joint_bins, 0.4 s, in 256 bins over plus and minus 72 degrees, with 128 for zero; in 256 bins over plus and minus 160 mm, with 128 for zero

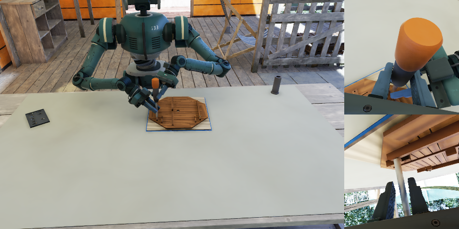R joints 43 28 -61 106 -128 44 -2, 478 55 77, 38 76 -53, -90 44 -1, 22. L joints 45 43 -51 125 -135 60 24, 477 59 157, 59 -57 -58, -70 -72 0, 29. Torso joints 322. Base. Camera 1610 95 793, -83 3 -55, 5 100 -1

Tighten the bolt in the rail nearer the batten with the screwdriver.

123 126 130 131 113 131 141 50 128 128 128 128 128 128 128 0 128 128 128 128
